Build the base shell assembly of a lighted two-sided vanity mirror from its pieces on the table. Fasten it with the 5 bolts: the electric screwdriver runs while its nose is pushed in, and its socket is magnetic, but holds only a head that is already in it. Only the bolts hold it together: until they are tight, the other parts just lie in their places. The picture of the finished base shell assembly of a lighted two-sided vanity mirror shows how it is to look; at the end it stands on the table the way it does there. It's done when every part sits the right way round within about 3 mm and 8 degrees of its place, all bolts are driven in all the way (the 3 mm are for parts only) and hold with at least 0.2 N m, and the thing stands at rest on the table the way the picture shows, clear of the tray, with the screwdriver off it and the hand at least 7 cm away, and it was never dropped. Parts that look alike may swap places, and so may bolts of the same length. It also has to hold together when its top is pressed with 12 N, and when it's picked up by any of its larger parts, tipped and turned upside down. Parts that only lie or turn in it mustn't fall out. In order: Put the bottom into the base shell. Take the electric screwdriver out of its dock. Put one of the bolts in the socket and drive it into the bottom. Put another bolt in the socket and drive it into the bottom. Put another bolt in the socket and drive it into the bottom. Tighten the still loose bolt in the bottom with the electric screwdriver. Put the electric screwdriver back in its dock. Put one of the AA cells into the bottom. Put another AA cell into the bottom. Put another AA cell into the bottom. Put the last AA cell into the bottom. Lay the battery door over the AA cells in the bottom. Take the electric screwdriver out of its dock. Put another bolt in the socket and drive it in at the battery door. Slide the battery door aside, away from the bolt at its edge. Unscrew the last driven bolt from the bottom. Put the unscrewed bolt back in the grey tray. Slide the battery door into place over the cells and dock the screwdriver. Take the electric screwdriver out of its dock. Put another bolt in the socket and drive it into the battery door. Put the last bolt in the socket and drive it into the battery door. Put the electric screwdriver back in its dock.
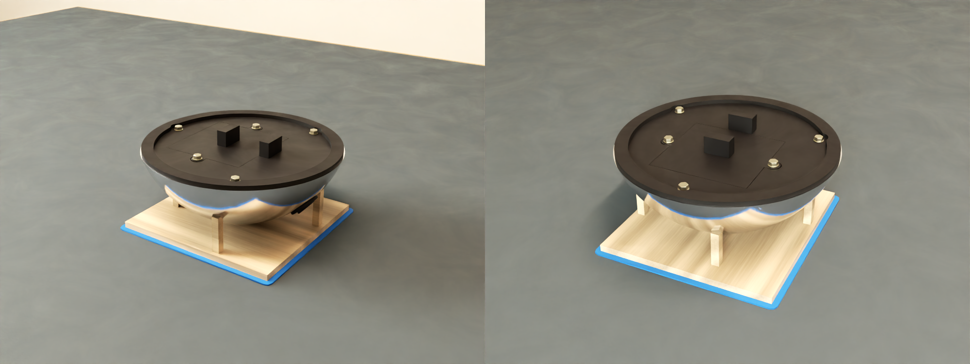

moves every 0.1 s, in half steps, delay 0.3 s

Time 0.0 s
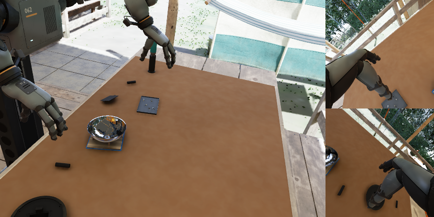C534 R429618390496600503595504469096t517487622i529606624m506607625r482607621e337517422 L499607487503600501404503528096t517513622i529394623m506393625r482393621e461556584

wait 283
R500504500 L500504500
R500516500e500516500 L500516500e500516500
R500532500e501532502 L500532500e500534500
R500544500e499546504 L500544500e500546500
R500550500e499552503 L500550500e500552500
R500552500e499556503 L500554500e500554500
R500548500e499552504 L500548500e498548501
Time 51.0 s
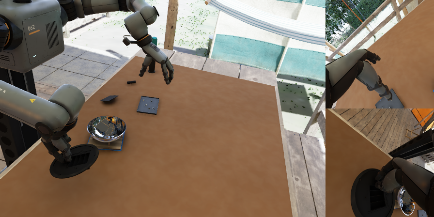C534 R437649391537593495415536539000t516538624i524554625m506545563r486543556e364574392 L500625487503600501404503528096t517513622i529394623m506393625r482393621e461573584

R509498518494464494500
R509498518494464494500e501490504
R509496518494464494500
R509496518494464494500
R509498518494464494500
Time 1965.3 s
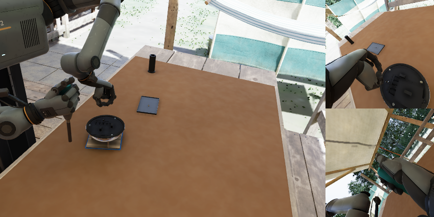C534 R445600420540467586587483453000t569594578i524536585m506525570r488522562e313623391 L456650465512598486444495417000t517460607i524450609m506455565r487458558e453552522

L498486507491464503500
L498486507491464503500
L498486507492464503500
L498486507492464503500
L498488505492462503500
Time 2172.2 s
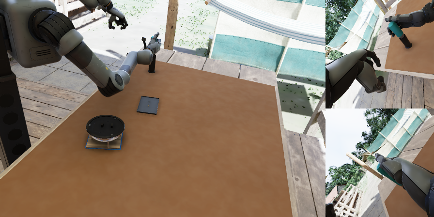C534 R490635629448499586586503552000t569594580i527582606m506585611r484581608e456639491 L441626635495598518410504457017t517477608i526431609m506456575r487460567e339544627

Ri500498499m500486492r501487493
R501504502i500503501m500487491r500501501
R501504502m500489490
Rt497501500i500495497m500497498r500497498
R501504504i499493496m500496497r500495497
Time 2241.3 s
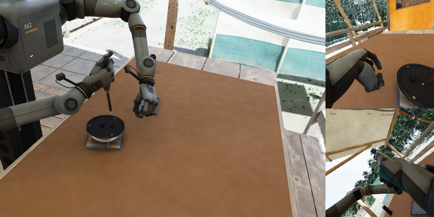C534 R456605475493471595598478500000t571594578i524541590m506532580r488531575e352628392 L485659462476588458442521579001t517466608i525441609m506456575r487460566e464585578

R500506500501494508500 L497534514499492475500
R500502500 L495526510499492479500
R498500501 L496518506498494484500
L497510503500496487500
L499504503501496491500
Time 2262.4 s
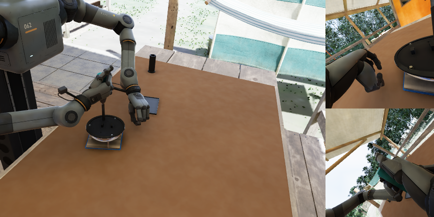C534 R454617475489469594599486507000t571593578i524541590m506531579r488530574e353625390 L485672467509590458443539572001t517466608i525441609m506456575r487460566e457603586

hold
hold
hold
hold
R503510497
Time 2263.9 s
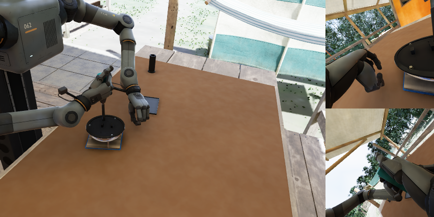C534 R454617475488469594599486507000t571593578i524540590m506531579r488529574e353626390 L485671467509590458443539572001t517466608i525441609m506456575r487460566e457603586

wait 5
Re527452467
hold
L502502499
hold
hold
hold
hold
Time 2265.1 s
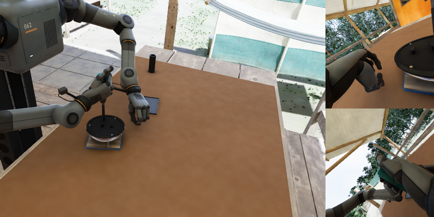C534 R454617475488469594599486507000t571593578i524540589m506531579r488529574e357619386 L485672467509590458443539572001t517466608i525441609m506456575r487460566e457603586

R501504497
R501500497
R501496496
R501494496
R501492497
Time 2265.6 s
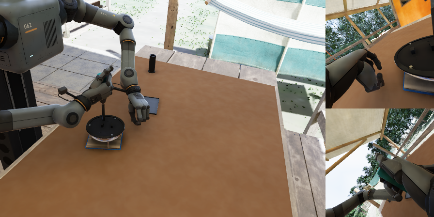C534 R454617475489469594599486507000t571593578i524540589m506531578r488529574e357619386 L485672467509590458443539572001t517466608i525441609m506456575r487460566e457603586

R499486498
R497482499m500500493
R498484501
Rm500500493
Ri500498493
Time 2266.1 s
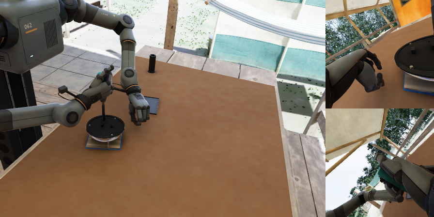C534 R454615474489468594599487507000t571593578i524540589m506531578r488529573e356619386 L485672467509590458442539572001t517466608i525441609m506456575r487460566e457603586

R500498500
hold
hold
Rm500500493
hold
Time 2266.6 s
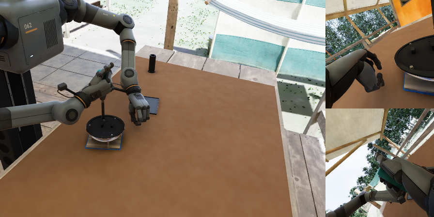C534 R454613474489468594599487507000t571593578i524540589m506530578r488529573e356618385 L485672467509590458443539572001t517466608i525441609m506456575r487460566e457603586

hold
Rr500500494
hold
hold
Ri500498492
hold
hold
Rm500500493
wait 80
R499490503 L499494504498496501500
R499480503 L501484508499492503500
R499474503497500499500 L502482516499486504500
R499472503497498497500 L502484525500480506500
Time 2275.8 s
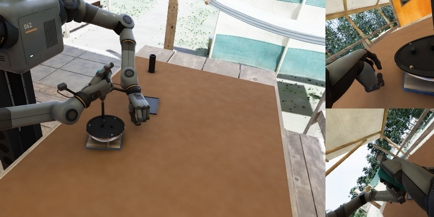C534 R454613474489468594599487507000t571593578i524539589m506530578r488528572e356618385 L485672467509590458443539572001t517466608i525441609m506456575r487460566e457603586

R499468503 L503490533501474510500
R499462503 L508490540501468510500e497474516
R498460501 L509492543501466510500
R498464501 L507494544500466513500
R498476501 L506498547500464513500
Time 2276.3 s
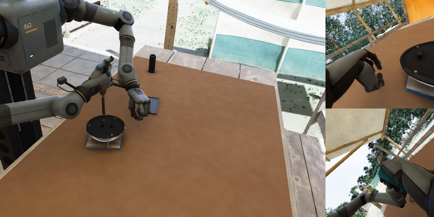C534 R454605475488469594599486508000t571593578i524539589m506530578r488528572e356615384 L486668473511591459428535559001t517466608i525441609m506456575r487460566e456598590

L507498549501464510500
L507502550502466512500
L509502550502466512500e493488515
L509502548501464510500
L509502550502464512500
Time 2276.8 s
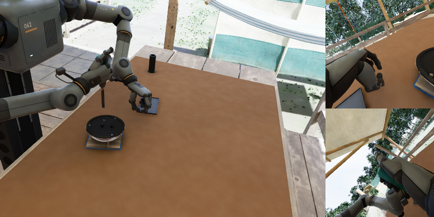C534 R454599475488469594599486508000t571593578i524539589m506530577r488528572e356614383 L488666483514592463410527535001t517466608i525441609m506456575r487460566e454596595

L509504550500466513500
L510506552500466513500e491490512
L507506550502464512500
L509506550501464510500
L509510550501466510500
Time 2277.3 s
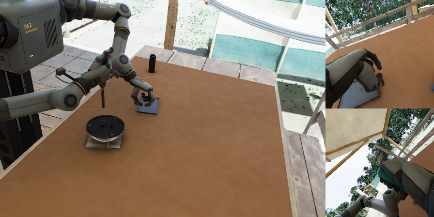C534 R454599475488469594599486508000t571593578i524539589m506530577r488528572e356614383 L491667498514594468401515500001t517466608i525441609m506456575r487460566e450593600

L509510550500466513500
L507510549500466513500e498490505
L507512549502466512500
L507512544501468510500
L507512538501472510500
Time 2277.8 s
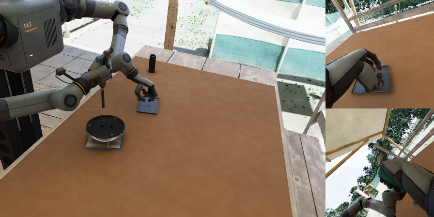C534 R454599475488469594599486508000t571593578i524539589m506530577r488528572e356614384 L494669510513595472405505471001t517466608i525441609m506456575r487460566e449592603

L505514532501476508500
L505514526500480506500
L503516520501486504500
L503518514501492504500
L501514508
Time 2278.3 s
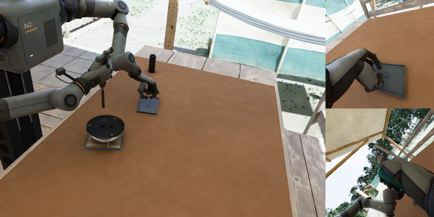C534 R454599475488469594599486508000t571593578i524539589m506530577r488528572e356614383 L497672521511596476416496445001t517466608i525441609m506456575r487460566e448591604

hold
hold
hold
hold
hold
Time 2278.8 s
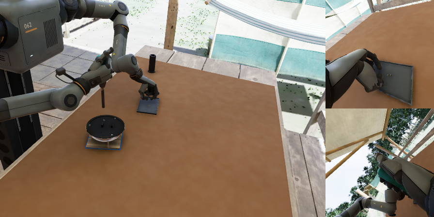C534 R454599475488469594599486508000t571593578i524539589m506530577r488528572e356614383 L497676524510597477421494440001t517466608i525441609m506456575r487460566e448592604

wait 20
L499502496
L500508487
L501512478499502498500
L500514477
L500516481
L499514492
L499510498
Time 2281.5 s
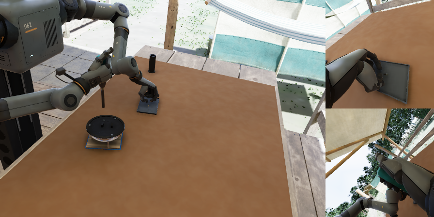C534 R454599475488469594599486508000t571593578i524539589m506530577r488528572e356614383 L498678521510597477420494440001t517466608i525441609m506456575r487460566e449594602

L500508500
Le505498496
hold
hold
L500502500
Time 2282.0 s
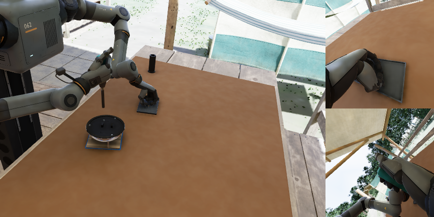C534 R454599475488469594599486508000t571593578i524539589m506530577r488528572e356614383 L498681519511597477420494440001t517466608i525441609m506456575r487460566e450597600

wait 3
Lt500497500i500502500
Lt500494500i499505500
hold
Lt500496500i500505500
Lt500497500i500505500
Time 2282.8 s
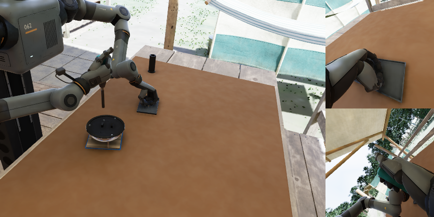C534 R454599475488469594599486508000t571593578i524539589m506530577r488528572e356614383 L498681519511597477420494440000t517465608i525442609m506456575r487460566e450597599

Lt500497500
Lt500501500i500501499
Lt501499499i500502498m500500498r500500499
Lt501498498i500503497m500500497r500500497
L498500501m500500497
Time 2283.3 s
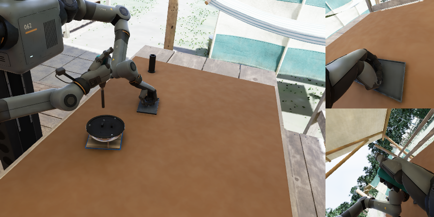C534 R454599475488469594599486508000t571593578i524539589m506530577r488528572e356614383 L498681519511597477420494440000t517460607i524448609m506456575r487460566e451597599

L498496501i500503498m500500497r500500497
L500492500m500500497r500500497
L502490499m500500497
L500492500m500500497r500500497
Lm500500497
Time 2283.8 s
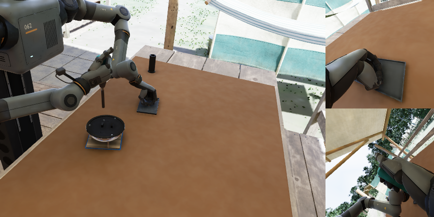C534 R454599475488469594599486508000t571593578i524539589m506530577r488528572e356614383 L497681519510597477420494440000t517460607i524448608m506456571r487460563e450597599

Lm500500497r500499498
Lm500499498
Lr500499499
Lr500499499
hold
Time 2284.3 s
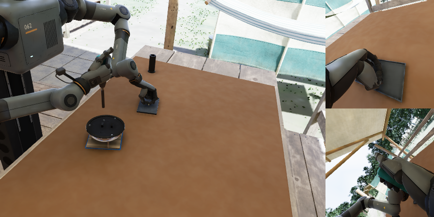C534 R454599475488469594599486508000t571593578i524539589m506530577r488528572e356614383 L498680519510597477420494440000t517460607i524448608m506456566r487459559e450596600

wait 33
R499490503499502498500 L501490497
R499476503498504494500 L502474489
R498466505498508488500 L503460480499504503500
R496462508498512482500 L506454470495512504500
R495462510498516475500 L507452461490520508500
R494462513498518471500 L507448453485524512500e504466501
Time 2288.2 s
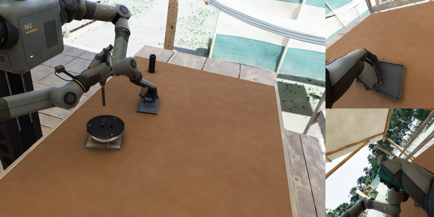C534 R454595475490470595598481505000t571593578i524539589m506530577r488528572e355616384 L498675517510597476419494441000t517460607i524448608m506455565r487458558e451594599

R495464515497520469500 L508448450483528512500
R495466517497520467500 L508448446483530512500
R497470516499520467500 L506452447483528512500
R499474515499520468500m500501493 L507454449481528511500
R499476515497520469500 L507456449481530511500
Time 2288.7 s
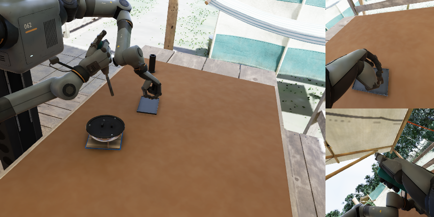C534 R452586478497473596591459491000t571593578i524539589m506530577r488528572e353627392 L499662505495594465410481460000t517460607i524448608m506455565r487458558e452588599

R499480515497520469500 L505458449481530511500
R502486512498518471500 L503460450480528509500
R505490509499516473500 L503460448480528509500e512486481
R506494506498514475500e518518526 L503462450480530509500
R508500506497512480500 L503462450480530509500e515492476
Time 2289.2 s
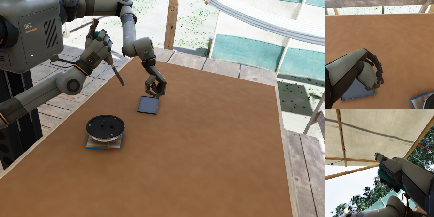C534 R452580482507473596571434476000t571593578i524539589m506530577r488528572e356640404 L500649491475585453406467490000t517460607i524448608m506455565r487458558e454584597

R511506502497508486500e518520515 L500466451480530509500
R511506500499504490500r500501494 L501460451479528507500e515498471
R510510499498502494500e513512502 L496470455481528507500
R503500501499502496500 L497464456480530505500e516510467
R502502499e505510496 L493472458481530507500
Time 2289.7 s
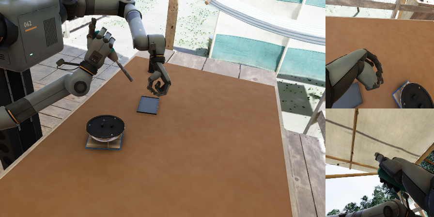C534 R454580483513471595555422469000t571593578i524539589m506530577r488528572e360644411 L499639478454572448411460523000t517460607i524448608m506455565r487458558e458582591

L495464457479530506500e517518460
Re502504495 L492474458481530507500
L495466455480530505500
L490472459480530505500
L487476464480530505500i500503499
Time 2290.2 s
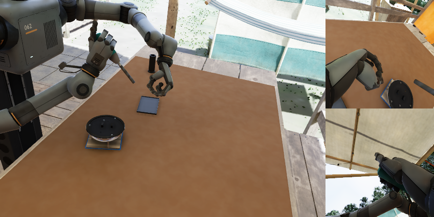C534 R455581483513471595553421468000t571593578i524539589m506530577r488528572e361647412 L498629467437560451424463553000t517460607i524448608m506455565r487458558e463587582

L490472465480530503500
L488476466480528503500
L485480469482526504500
L485484476484524503500
L486486479488522502500
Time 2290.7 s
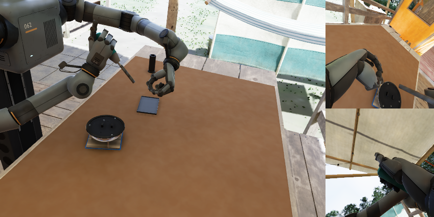C534 R455580483514471595553421468000t571593578i524539589m506530577r488528572e361646412 L495621458422549461444473578000t517460607i524449609m506455565r487458558e466593567

L488488485490518501500
L488492490492514501500
L485496495494508500500
L486496497497504499500
L491498499500502500500
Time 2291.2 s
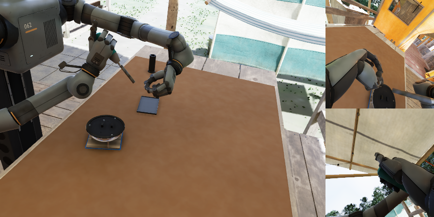C534 R455580482514471595553421468000t571593578i524539589m506530577r488528572e361646412 L492617453414543472462482591000t517460607i524449609m506455565r487458558e467596553

hold
hold
hold
hold
hold
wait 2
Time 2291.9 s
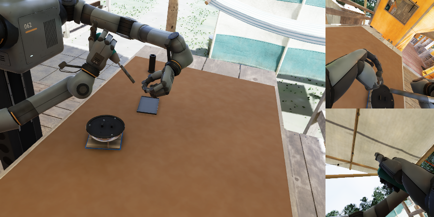C534 R455580482513471595553421468000t571593578i524539589m506530577r488528572e361646412 L490617452413543474465484592000t517460607i524449609m506455565r487458558e467596552

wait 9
L498502507
L493508517
L488512526
R499498503 L489512529
L489510527
L488504521
L487500517500502500500
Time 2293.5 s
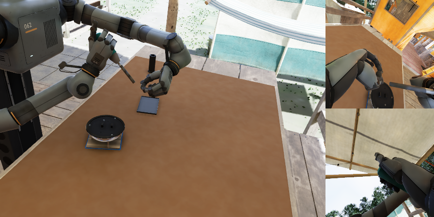C534 R455580482513471595553421468000t571593578i524539589m506530577r488528572e361646412 L488619456413543474465484592000t517460607i524449609m506455565r487458558e466598556

L486498514
L489500510
L494500506
hold
hold
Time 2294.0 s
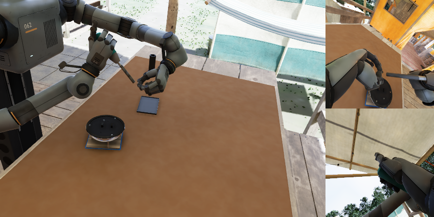C534 R455580482513471595553421468000t571593578i524539589m506530577r488528572e361646412 L485620461413543475465484592000t517460607i524449609m506455565r487458558e465600563

hold
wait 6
Lt500497499
hold
hold
Lt501497499
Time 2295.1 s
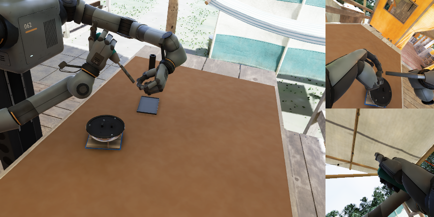C534 R455580483513471595553421468000t571593578i524539589m506530577r488528572e361646412 L484620462413543475465484592000t517460607i524449609m506455565r487458558e465600564

hold
hold
L497500499498500501500i500503498
L496500499499502503500
L493500498498502505500
L493500498498504507500
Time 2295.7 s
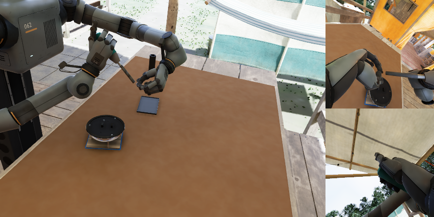C534 R455580483513471595553421468000t571593578i524539589m506530577r488528572e361646412 L484620462413543475465484592000t517460607i524449609m506455565r487458558e465600564

L494502500500504506500
L493500498500504506500
hold
L496498501
hold
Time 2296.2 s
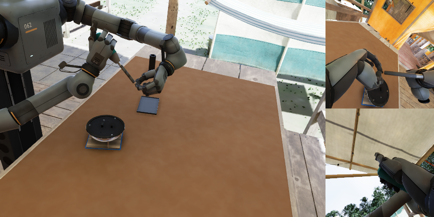C534 R455580482513471595553421468000t571593578i524539589m506530577r488528572e361646412 L483620461410538477469484594000t517460607i524449609m506455565r487458558e465601563

hold
L498498501
hold
L498498501
L498498501
hold
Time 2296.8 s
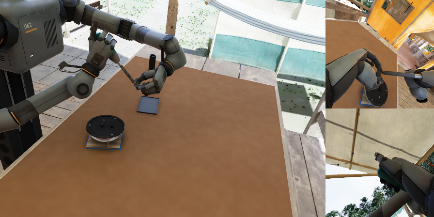C534 R455580483513471595553421468000t571593578i524539589m506530577r488528572e361646412 L482620461410537477469483594000t517460607i524449609m506455565r487458558e465601562

hold
hold
hold
hold
hold
hold
L498498501
hold
Lt502497499
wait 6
L498500501
L496500499
L496500499499498498500
L496500501499498496500
L498498501499498492500
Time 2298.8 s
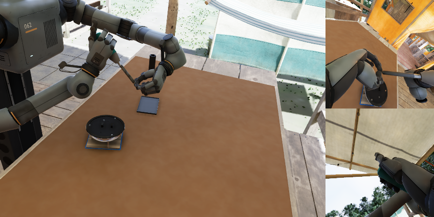C534 R455580483514471595553421468000t571593578i524539589m506530577r488528572e361646412 L482619461410537477469483594000t517459607i524449609m506455565r487458558e465601563

L498496501500496489500e502486516
L496496501501494485500
L497496503501492480500
L499494503501492478500
L501494502501492478500
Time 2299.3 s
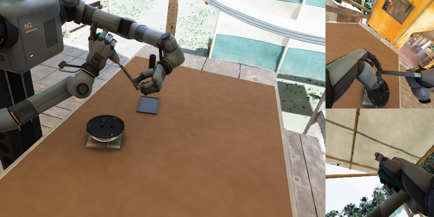C534 R455580483514471595553421468000t571593578i524539589m506530577r488528572e361646412 L481620461413542475467485593000t517459607i524449609m506455565r487458558e465600565

L500496500501494485500
L500496500499496492500
hold
L498498501
L498498501
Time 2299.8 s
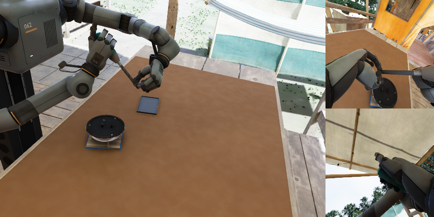C534 R455580483514471595553421468000t571593578i524539589m506530577r488528572e361646412 L481620461423556470458490590000t517459607i524449609m506455565r487458558e464597572

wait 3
L500498500498496501500
L501498502492492503500
L499498504487486505500
L497500503483482506500
L497500503479478507500
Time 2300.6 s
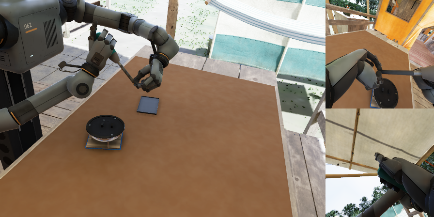C534 R455580483514471595553421468000t571593578i524539589m506530577r488528572e361646412 L482619461424556467456492589000t517459607i524449609m506455565r487458558e464597574

L497500503477476508500
L497500503477476508500
L497500503479478507500
L497502503483482506500e482518526
L499500503487486505500
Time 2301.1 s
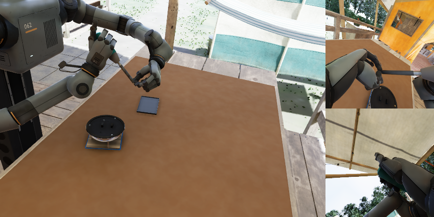C534 R455580483514471595553421469000t571593578i524539589m506530577r488528572e361646412 L482619461429546447442503581000t517459607i524448609m506455565r487458558e459603582

L498500501492492503500
hold
hold
hold
hold
